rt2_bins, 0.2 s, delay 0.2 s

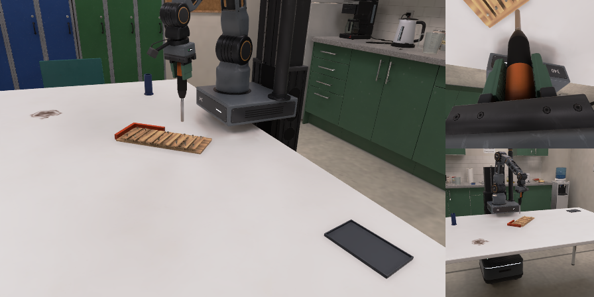R 332 140 230, -13 -7 -99, 44 -90 0, 33. Base. Camera 726 1208 469, -42 -81 -41, -89 45 3

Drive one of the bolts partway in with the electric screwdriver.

0 130 161 125 128 126 151 255 128 128 128
